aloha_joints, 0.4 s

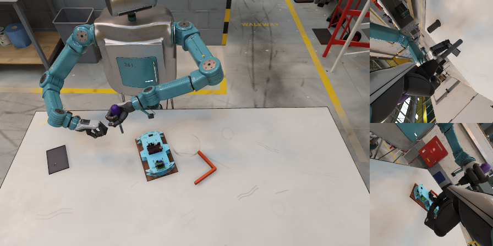R joints 35 45 -32 97 102 -69 -78, 449 -167 111, 14 35 -93, -12 94 33, 0, tips 18 41 106, 19 53 107, 7 45 63. L joints 99 27 -110 111 -23 -19 20, 513 -89 277, 86 -49 -16, 51 85 14, 0, tips 36 -63 103, 20 -35 71, 5 -34 70. Torso joints 294. Base. Camera 1229 234 1148, -64 0 -77, 1 100 -1
[1.720, 0.466, -1.911, 1.943, -0.393, -0.332, 0.346, 0.00, 0.036, -0.063, 0.103, 0.020, -0.035, 0.071, 0.005, -0.034, 0.070, 0.605, 0.780, -0.562, 1.696, 1.779, -1.209, -1.354, 0.00, 0.018, 0.041, 0.106, 0.019, 0.053, 0.107, 0.007, 0.045, 0.063, 0.294, 0.000, 0.000, 0.000]

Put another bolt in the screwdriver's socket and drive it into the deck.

[1.728, 0.464, -1.916, 1.944, -0.384, -0.332, 0.348, 0.00, 0.034, -0.066, 0.102, 0.023, -0.047, 0.055, 0.006, -0.043, 0.057, 0.523, 0.770, -0.518, 1.774, 1.766, -1.125, -1.530, 0.00, 0.018, 0.045, 0.104, 0.020, 0.049, 0.104, 0.007, 0.044, 0.063, 0.294, 0.000, 0.000, 0.000]
